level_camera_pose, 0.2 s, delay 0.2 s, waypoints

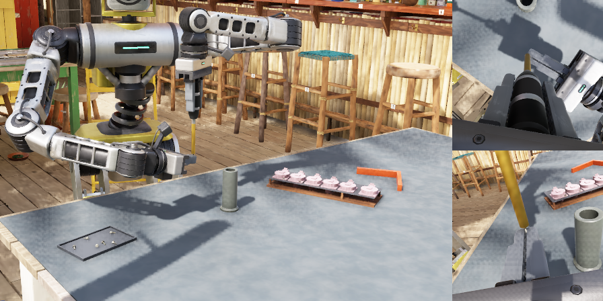R -80 456 1443, 60 19 78, 79 0 -61, 1. L -73 316 1451, 1 100 0, -39 0 -92, 30. Base. Camera 589, 1 29 96, 100 -2 0
R480614611560519578579500439001 L482579613501600500461500408030 B500500500

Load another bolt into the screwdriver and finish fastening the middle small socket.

R480614611560519578579499439012 L482579613501600500461500408000
